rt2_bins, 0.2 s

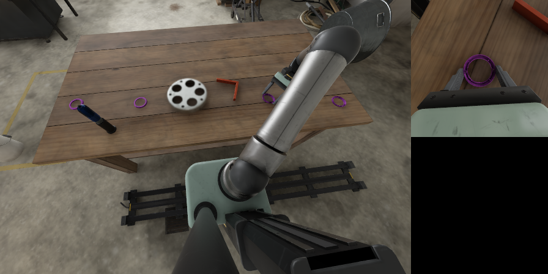R 456 -285 16, -25 49 -84, 89 45 0, 74. Base. Camera -9 142 633, 40 -5 -91, -13 -99 0

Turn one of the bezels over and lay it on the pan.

0 129 127 129 163 146 130 88 128 128 128
